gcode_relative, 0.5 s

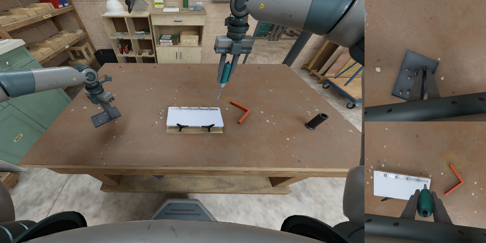R 650 -179 241, 0 -1 -100, 0 -100 1, 32. L 622 427 15, 0 0 -100, -34 -94 0, 8. Base. Camera 133 2 553, 64 1 -77, 2 -100 0

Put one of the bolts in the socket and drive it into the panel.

T1 G91 G1 X0.0 Y0.0 Z0.0 A0.0 B0.0 C0.0 S0.4
T2 G91 G1 X0.2 Y0.0 Z0.5 A0.0 B0.0 C0.0 S7.4
